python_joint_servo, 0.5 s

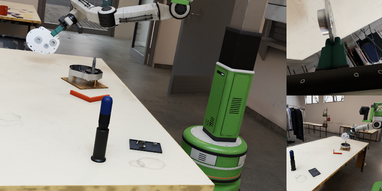R joints 8 71 74 70 -18 -99 -59, 921 -347 182, 70 27 -66, -3 94 35, 5. Torso joints 416. Base. Camera 1147 1996 553, -32 -91 -27, -94 29 17
arm.servo_j([0.133, 1.242, 1.283, 1.225, -0.309, -1.726, -1.036])
arm.gripper.move(0.005)
torso.move(0.416)
base.move(0.000, 0.000, 0.000)

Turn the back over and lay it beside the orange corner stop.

arm.servo_j([0.128, 1.199, 1.206, 1.258, -0.241, -1.746, -1.351])
arm.gripper.move(0.000)
